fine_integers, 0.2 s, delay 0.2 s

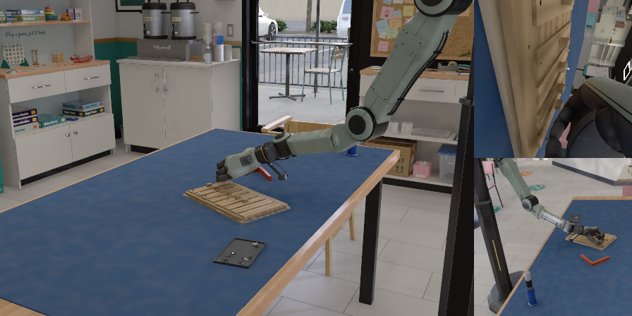R 585 -505 34, 44 -72 -53, 85 53 0, 0, tips 22 46 129, 25 66 131, 8 53 84, -13 50 75. Base. Camera 757 1294 637, -12 -95 -28, -99 12 -1
58452,-50509,3370,10685,19147,-5882,0,2194,4599,12858,2474,6569,13061,816,5273,8424,-1326,4955,7469,0,0,0

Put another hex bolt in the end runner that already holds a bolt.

58285,-50413,3153,10698,19154,-5883,0,2198,4721,12819,2466,6416,12977,813,5272,8413,-1324,4957,7460,-1,1,0
